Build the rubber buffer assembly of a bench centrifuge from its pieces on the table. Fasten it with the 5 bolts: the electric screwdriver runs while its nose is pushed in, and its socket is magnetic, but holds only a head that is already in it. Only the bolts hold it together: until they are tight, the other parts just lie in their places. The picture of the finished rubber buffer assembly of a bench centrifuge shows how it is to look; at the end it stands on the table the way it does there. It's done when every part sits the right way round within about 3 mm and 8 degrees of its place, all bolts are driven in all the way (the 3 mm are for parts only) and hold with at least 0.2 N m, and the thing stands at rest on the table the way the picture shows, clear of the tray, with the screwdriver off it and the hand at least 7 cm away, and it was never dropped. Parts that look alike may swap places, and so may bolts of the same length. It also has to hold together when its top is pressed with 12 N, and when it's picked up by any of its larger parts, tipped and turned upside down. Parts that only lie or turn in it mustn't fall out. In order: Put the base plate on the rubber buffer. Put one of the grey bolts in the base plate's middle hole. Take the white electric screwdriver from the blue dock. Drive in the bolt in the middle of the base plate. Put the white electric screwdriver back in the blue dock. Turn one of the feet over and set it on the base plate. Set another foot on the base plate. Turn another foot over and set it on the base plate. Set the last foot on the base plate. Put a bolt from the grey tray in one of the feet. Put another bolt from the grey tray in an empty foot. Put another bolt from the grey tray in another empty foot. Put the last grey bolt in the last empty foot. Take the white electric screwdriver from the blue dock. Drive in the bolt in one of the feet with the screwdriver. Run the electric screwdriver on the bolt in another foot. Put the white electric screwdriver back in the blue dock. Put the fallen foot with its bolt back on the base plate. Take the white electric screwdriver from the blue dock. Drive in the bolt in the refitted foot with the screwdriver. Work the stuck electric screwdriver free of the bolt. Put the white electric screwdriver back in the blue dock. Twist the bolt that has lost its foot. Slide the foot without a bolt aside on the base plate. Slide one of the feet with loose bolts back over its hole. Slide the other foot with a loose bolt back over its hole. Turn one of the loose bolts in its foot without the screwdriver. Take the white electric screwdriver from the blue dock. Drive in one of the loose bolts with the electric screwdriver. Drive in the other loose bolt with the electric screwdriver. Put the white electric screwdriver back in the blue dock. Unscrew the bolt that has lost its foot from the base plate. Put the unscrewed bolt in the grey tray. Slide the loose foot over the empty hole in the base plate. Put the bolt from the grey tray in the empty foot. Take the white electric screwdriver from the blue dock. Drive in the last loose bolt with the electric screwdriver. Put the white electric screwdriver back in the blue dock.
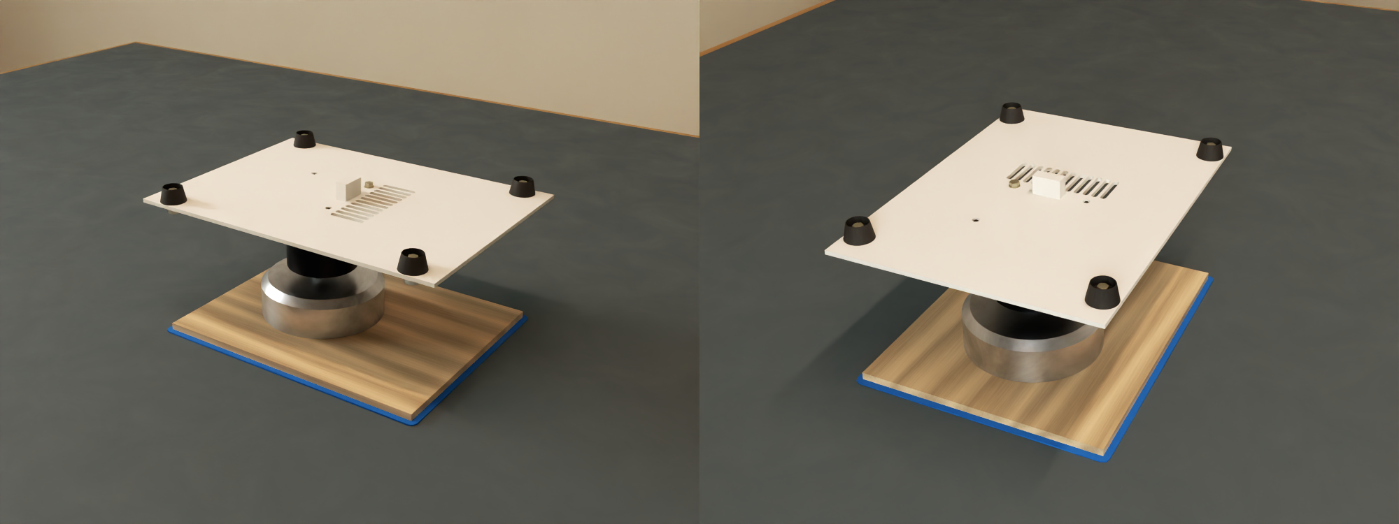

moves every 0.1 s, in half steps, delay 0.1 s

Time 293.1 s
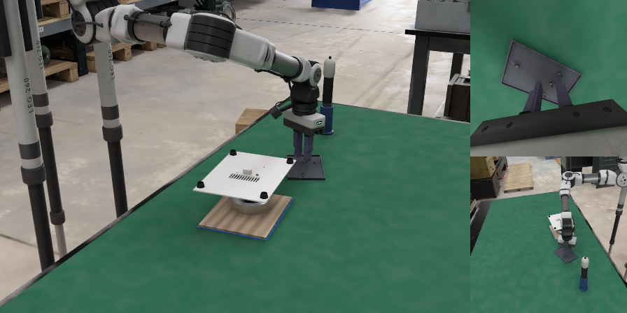C524 R540665616501600500437501577025e484570554

hold
hold
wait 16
R500502500500500500494
R500504500
R500510500500502500493
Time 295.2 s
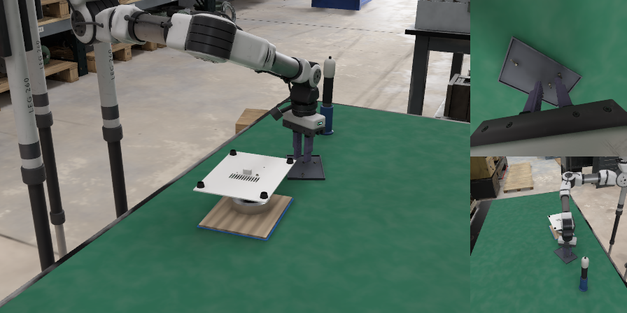C524 R540666616501600500435501576025e485570555

R500514500500502500504
R500516500500502500504
R500514500
hold
R500504500500500500514
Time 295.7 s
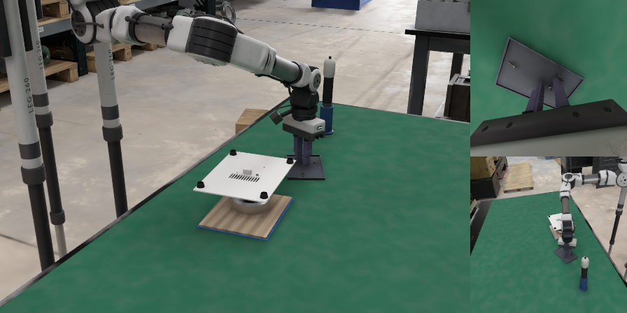C524 R540669616501600500436501577014e485572555

hold
hold
hold
R499502502500500500493
hold
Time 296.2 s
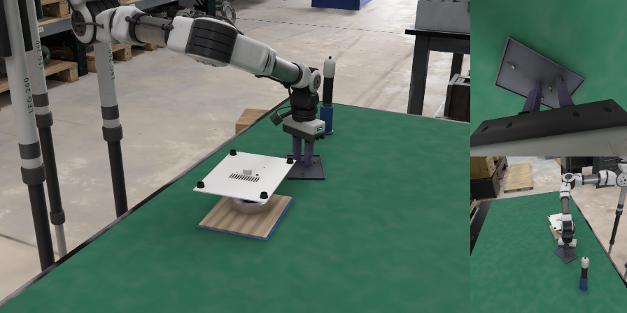C524 R540669616501600500436501577028e485572555

hold
hold
R501500498500500500492
hold
hold
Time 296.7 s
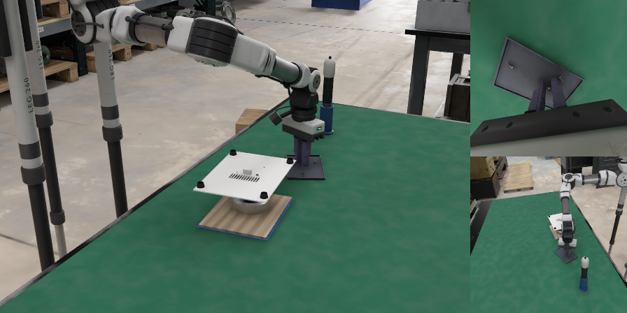C524 R540669616500600500436500576013e485572555

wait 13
R500500500500500500495
hold
R500500500500500500495
hold
R500500500500500500497
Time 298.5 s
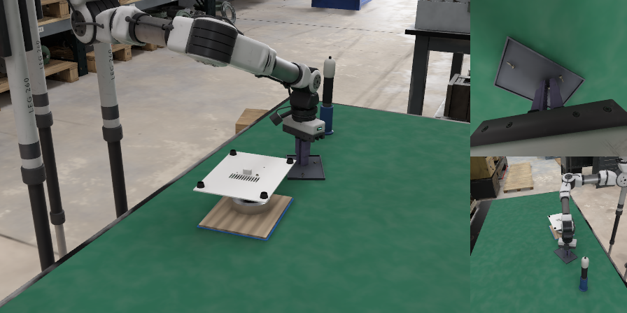C524 R540669616501600500436501577007e485572555

hold
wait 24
R500498500
R497494500
R497490500
R498482499500502500500
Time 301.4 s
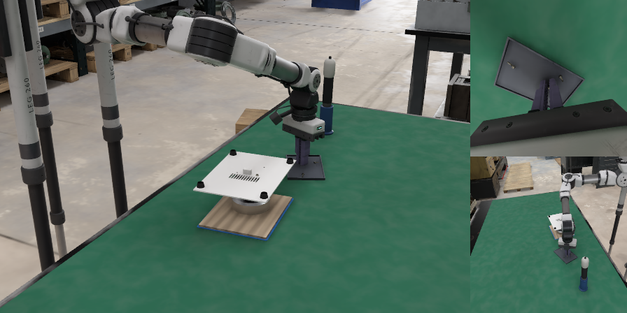C524 R540668616501600500436501577006e485572555

R496472495499508502500
R491456488496516505500
R481442478494530508500
R470432470493544512500
R461424458492562517500
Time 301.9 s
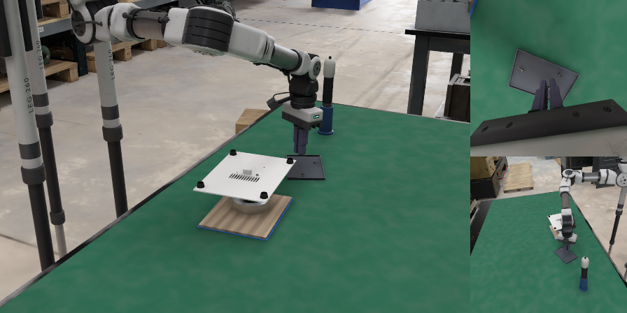C524 R536656612495600497452501588006e482564552

R453424447493574522500
R445430436496582525500
R439440429499584527500
R435448423504586528500
R432456421507586528500
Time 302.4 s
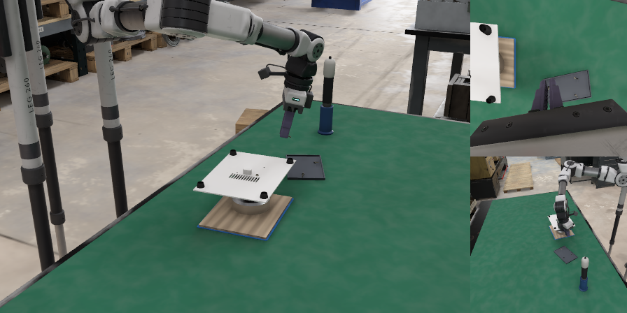C524 R523640597475597505518500598006e469554541

R426462419509588527500
R423468419514586525500
R420474420517586520500
R417482420521586518500e351496448
R417486417524586515500
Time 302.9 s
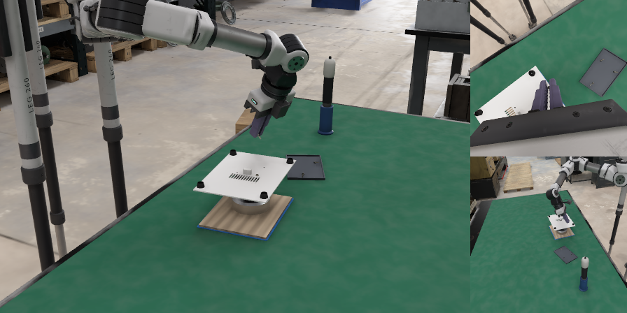C524 R504632576472588538581499559006e438552526

R418492413525586514500
R416494412526586509500
R416502412526584505500e319518504
R420508417526580499500
R428514426522572497500
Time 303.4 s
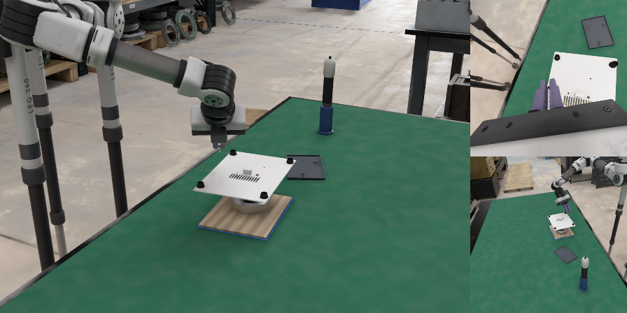C524 R484631555507575566599500490006e395556524

R438516436518560496500
R453516449512544497500
R467514465507528498500
R481512478504514498500
Re491500506
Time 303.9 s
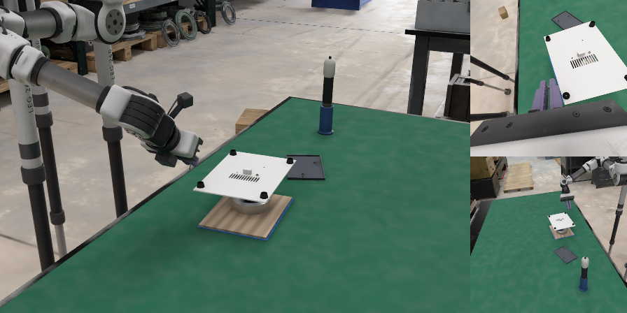C524 R473635543533567566590500456006e373562531

R498502496500502500500
R500500500
hold
hold
hold
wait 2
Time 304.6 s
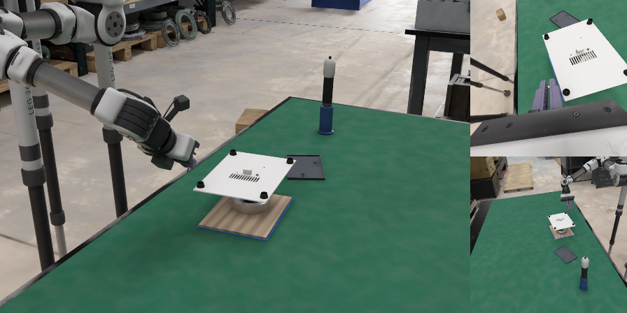C524 R472635543534567566589500455006e373561531

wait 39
R507502498503500500500
R515504494504500498500
R522510487505500496500
R526516479505500496500
R526518479507500498500
R522518484507500498500
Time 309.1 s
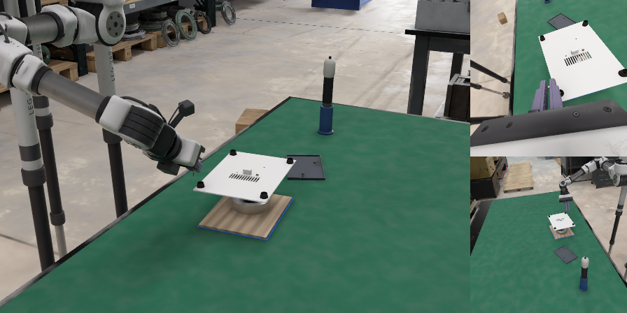C524 R477637539535564568589500455006e378567528

R513514492
R506512495
hold
hold
hold
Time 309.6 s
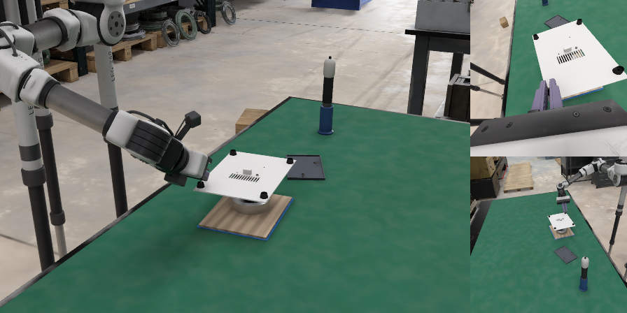C524 R479640538535562570589500455006e380570527

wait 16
R502502501
hold
R500502503
hold
R500502503
hold
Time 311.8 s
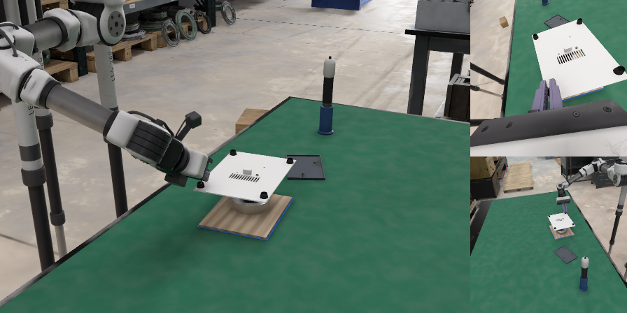C524 R479641538535562570589500455006e380570527

hold
R500500503
R500500503506500495500
R500498500514500491500
R500498497522500487500
R500498497527500488500
R500498497527500488500
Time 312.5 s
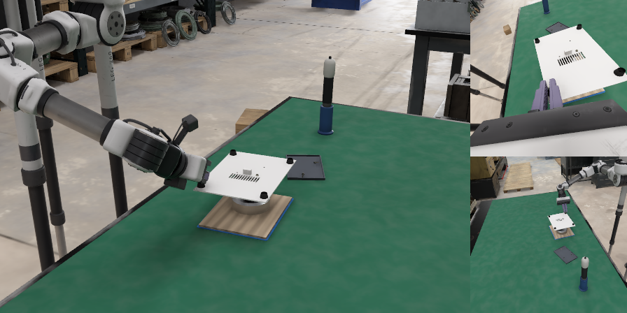C524 R479640538539552576589499455006e379579528

R498498496525500486500e505548504
R498500496526500485500
R498500496528500486500
R500500497527500488500
R499498494524500488500
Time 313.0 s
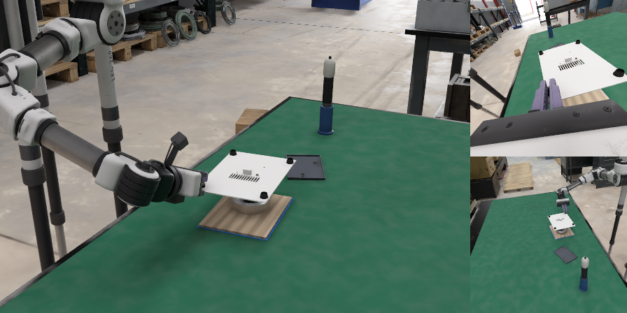C524 R479640537544528586589500455006e380591529

R498498496514500491500
R498500499
hold
hold
hold
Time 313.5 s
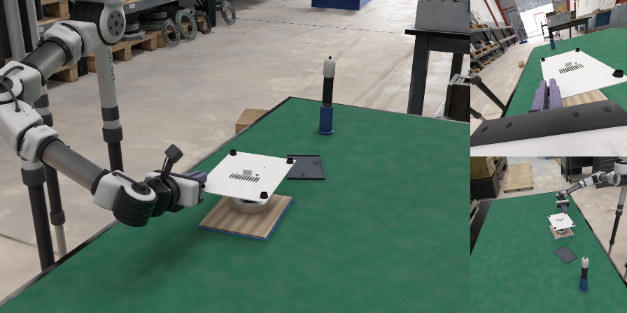C524 R479640537545518588589499455006e381595530

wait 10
R499502502
R499504502500500500514
hold
hold
hold
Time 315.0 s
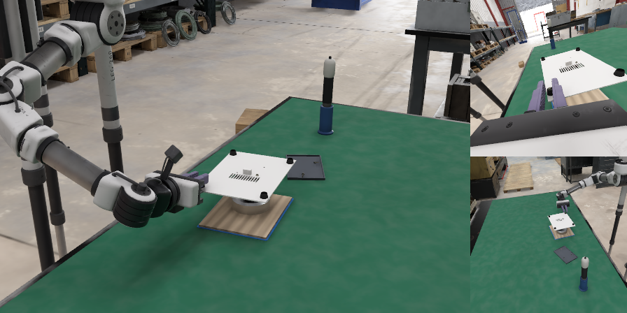C524 R478640537545518588589499455020e381596530

hold
hold
hold
hold
hold
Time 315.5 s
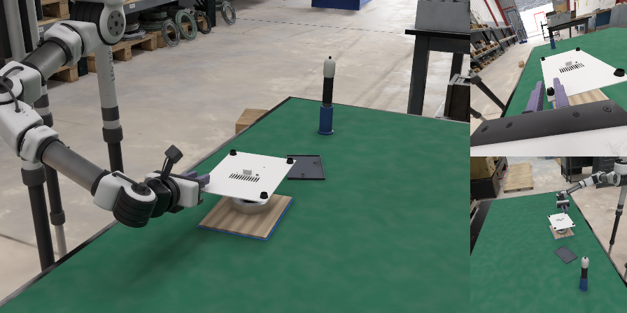C524 R478640537545518588589499455020e381596530

hold
hold
hold
hold
hold
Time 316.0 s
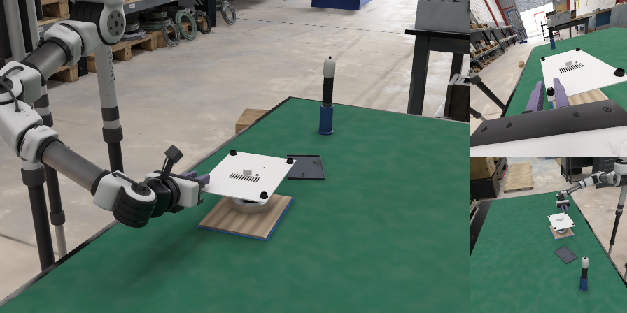C524 R478640537545518588589499455020e381596530

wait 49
R500498500
R500494500
R500490500
R502486501
R508480506499500502500
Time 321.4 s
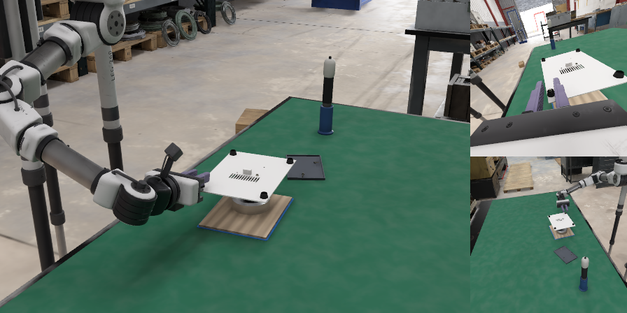C524 R479639537545518588589499455020e380595530

R514470511496500502500e500472493
R526462525491498506500
R535458539484496508500
R552458557476494512500
R566458565468494516500
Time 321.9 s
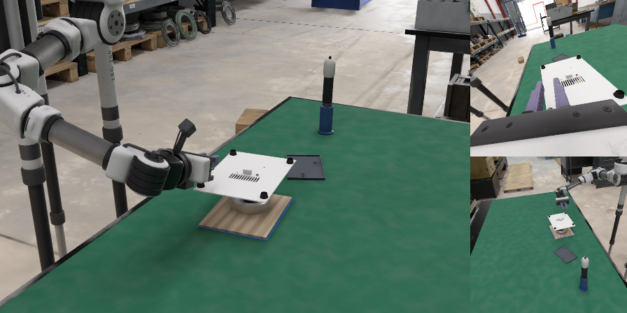C524 R486630545541530586590499457020e382584527

R576466575464494518500e558402473
R579476577461494518500
R580486580460492517500
R578498582460492517500e609400492
R578506582458494516500
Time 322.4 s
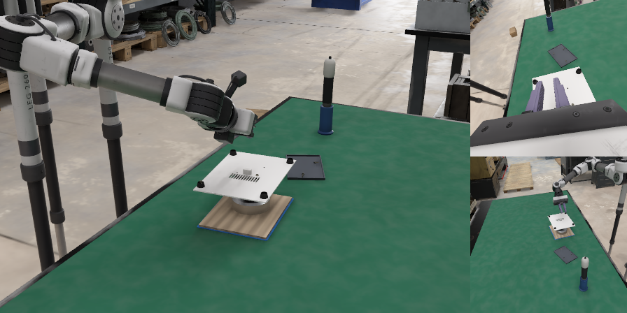C524 R505624564529562573593500463020e402560522

R578518579458494516500
R578526576459492514500
R575540574459492514500e649440538
R568548569458494513500e641470542
R562556564458494513500e633500543
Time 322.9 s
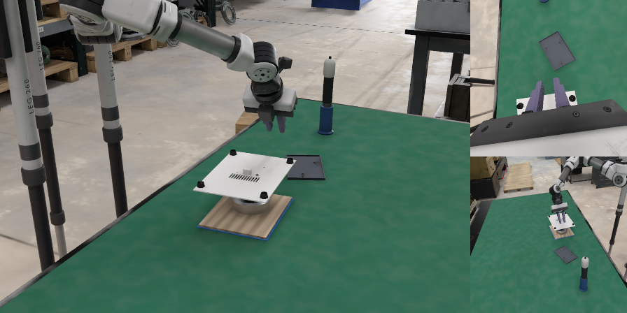C524 R524632584515587547595501469020e438542529

R555568559458494513500e631518546
R551580556458492513500e634522561
R547588551459492511500e626534565
R541592541461494508500
R531586531467496507500
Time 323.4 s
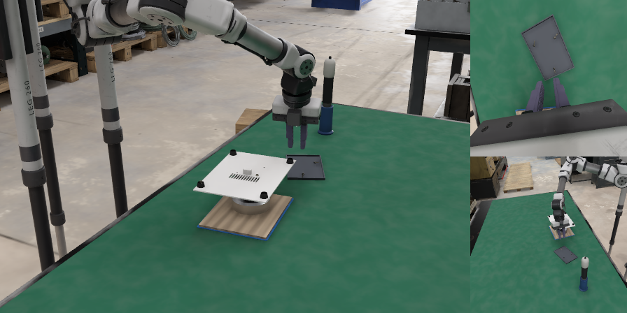C524 R536652597503599515597501475020e470549544

R523574522474496505504
R516556512482498504500
R509538504489498502500
R504518501
R500506500
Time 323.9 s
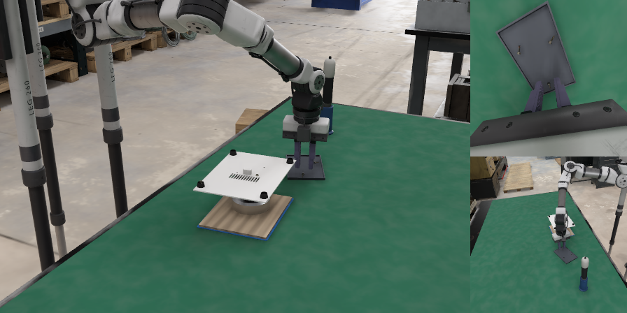C524 R540665601500600500597500478024e482555554

hold
hold
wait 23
R500502500499500502495
R500506500
R500512500500500500493
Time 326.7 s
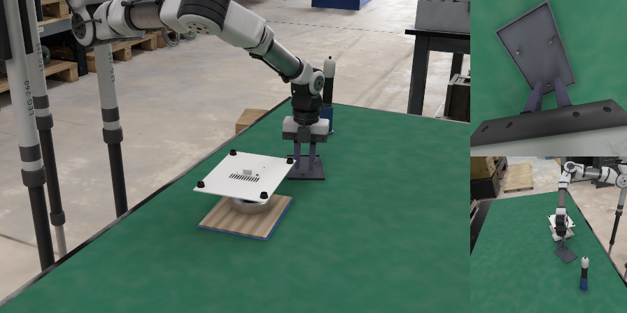C524 R540665600499600500597500477024e482555554

R500516500500500500504
R497518500
R497514500500500500497
R499510502
hold
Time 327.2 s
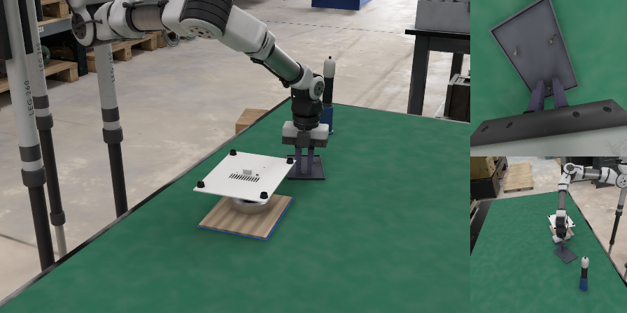C524 R540669600499600500597500477018e483557554

R500502500500498500506
hold
R500500500500500500500
hold
hold
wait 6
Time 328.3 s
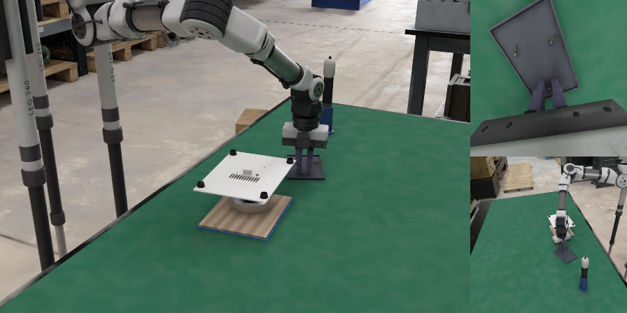C524 R540669600500600500597500478014e483557555

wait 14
R500502500
R500502500500500500495
hold
R500504500500500500495
hold
R500504500500500500497
hold
hold
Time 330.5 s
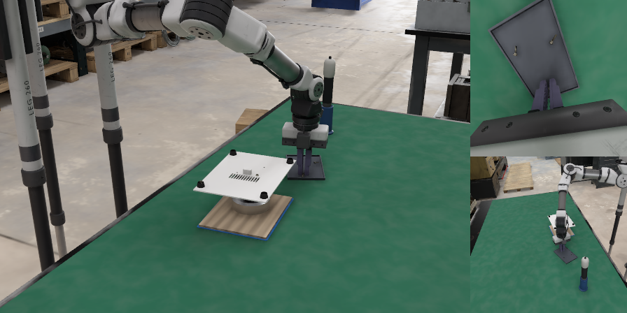C524 R540669600500600500598500478006e483557555

hold
R500504500500500500497
hold
hold
R500504500500500500504
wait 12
R500502500
R500500500
R498496499
R499490502
R498480499
R498468496503502500500
R495454486506506499500
R491440478512512497500
